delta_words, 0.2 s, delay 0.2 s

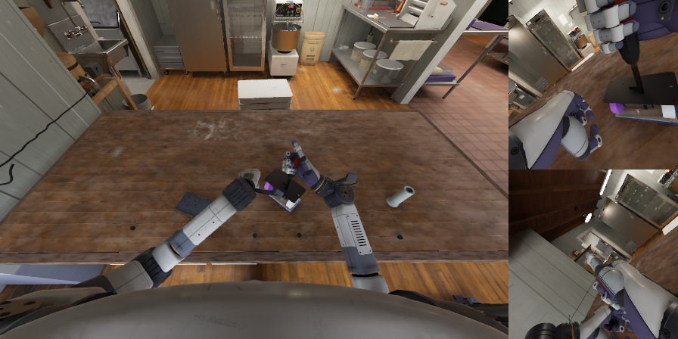R 79 416 348, -97 -20 -11, -8 -18 98, 0, tips 68 94 80, 21 42 76, 5 34 63, -11 31 60, -28 42 71. L 7 572 355, 10 99 13, -12 14 -98, 3, tips 18 -34 106, 18 -60 107, 6 -44 74, -10 -40 66, -21 -39 60. Base. Head 0 52. Camera 699, 0 79 61, 100 0 0

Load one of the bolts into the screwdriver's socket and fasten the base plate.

R down 3 away 1 tipnear 1 tipleft 1t497502500i500500497m500502497r499501498l500501499 L away 1 tipaway 0 close 1t500500501i500501500m500500500r500500500l500500500 B500500500 E500500
